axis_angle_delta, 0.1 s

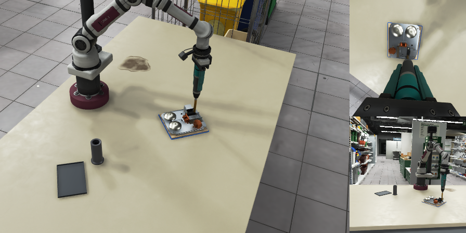R 465 83 928, 1 -1 -100, -67 74 -1, 33. Camera 786 -1160 1820, -24 73 -64, 93 36 7

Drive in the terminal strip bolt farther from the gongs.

position: 0.0 0.0 0.0; rotation: -0.09 0.00 1.00 5.5; gripper: 3.1
